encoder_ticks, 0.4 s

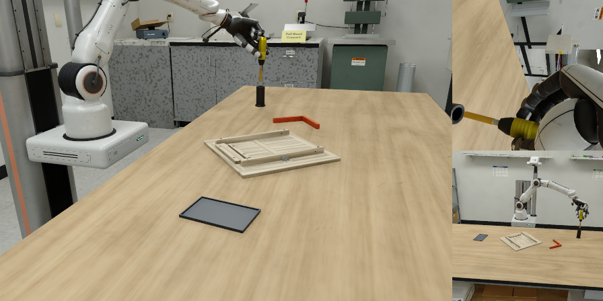R joints -67 29 78 -72 43 4, 507 647 994, 73 -20 -66, 28 96 2, 26, tips 22 43 177, 34 91 178, 9 88 178, -15 62 79, -32 60 72. Torso joints 380. Base. Camera 859 -1033 1167, -28 90 -34, 96 29 -1
1283,2378,2931,1232,2539,2093,26,22,43,177,34,91,178,9,88,178,-15,62,79,-32,60,72,380,0,0,2048

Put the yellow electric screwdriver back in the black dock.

1277,2365,2961,1203,2500,2073,11,22,53,175,33,86,177,8,83,176,-15,62,79,-31,60,72,380,0,0,2048
